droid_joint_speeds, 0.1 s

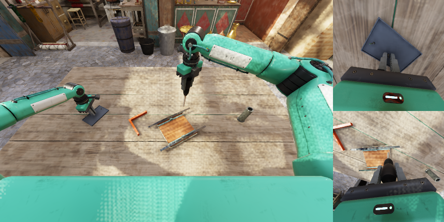R joints 89 30 -81 97 -90 100 32, 587 -101 267, -2 -2 -100, 59 -81 0, 37. L joints 71 62 -92 80 84 -70 107, 603 499 16, 0 0 -100, -100 4 0, 10. Torso joints 626. Base. Head 0 52. Camera 131 2 649, 61 0 -79, 0 -100 0

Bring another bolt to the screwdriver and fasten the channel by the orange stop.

[0.00, 0.00, 0.00, 0.00, 0.00, 0.00, 0.00, 0.75, -0.01, 0.02, 0.02, -0.05, 0.02, 0.00, -0.08, 0.91, 0.000, 0.000, 0.000, 0.00, 0.00, 0.00]
